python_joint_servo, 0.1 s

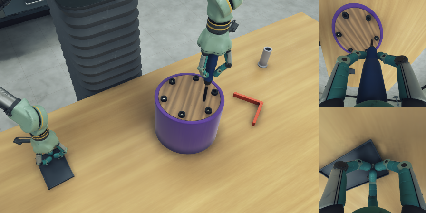R joints 57 55 -99 85 -126 63 78, 427 -387 3, -1 0 -100, -54 84 0, 11, tips 0 -14 133, 12 7 132, -11 6 132. L joints 102 15 -105 55 -105 103 51, 642 130 368, 2 -3 -100, 71 71 -1, 21, tips 0 19 147, 19 -12 147, -12 -6 146. Torso joints 482. Base. Camera 1130 -341 973, -56 34 -76, 51 86 0
right.servo_j([0.994, 0.953, -1.726, 1.478, -2.197, 1.092, 1.362])
right.gripper.move(0.011)
right.move_thumb(0.000, -0.014, 0.133)
right.move_index(0.012, 0.007, 0.132)
right.move_middle(-0.011, 0.006, 0.132)
left.servo_j([1.776, 0.267, -1.834, 0.958, -1.835, 1.790, 0.883])
left.gripper.move(0.021)
left.move_thumb(0.000, 0.019, 0.147)
left.move_index(0.019, -0.012, 0.147)
left.move_middle(-0.012, -0.006, 0.146)
torso.move(0.482)
base.move(0.000, 0.000, 0.000)

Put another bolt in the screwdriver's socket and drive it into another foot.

right.servo_j([0.993, 0.952, -1.727, 1.476, -2.198, 1.092, 1.361])
right.gripper.move(0.010)
right.move_thumb(0.000, -0.012, 0.133)
right.move_index(0.011, 0.007, 0.133)
right.move_middle(-0.010, 0.006, 0.132)
left.servo_j([1.778, 0.266, -1.835, 0.957, -1.835, 1.793, 0.882])
left.gripper.move(0.006)
left.move_thumb(0.000, -0.007, 0.131)
left.move_index(-0.010, 0.008, 0.125)
left.move_middle(0.016, 0.008, 0.124)
